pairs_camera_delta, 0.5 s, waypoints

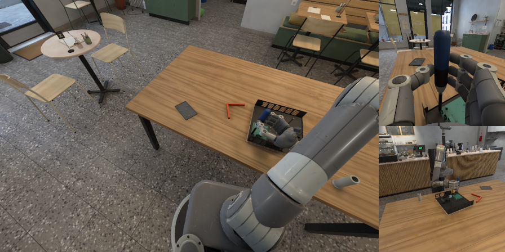R 387 -26 764, -59 -67 45, 80 -47 36, 26, tips 0 -26 176, 30 22 177, 0 22 178, -30 23 178. Base. Head 12 56. Camera 787, 0 -56 -83

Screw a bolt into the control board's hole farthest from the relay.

position x=-1 y=-2 z=-2 rotation rx=-0.2 ry=+0.1 rz=-0.1 grip=-15 thumb thumb_x=+0 thumb_y=+23 thumb_z=-9 index index_x=+0 index_y=-11 index_z=-3 middle middle_x=+0 middle_y=-14 middle_z=-5 ring ring_x=+0 ring_y=-13 ring_z=-4
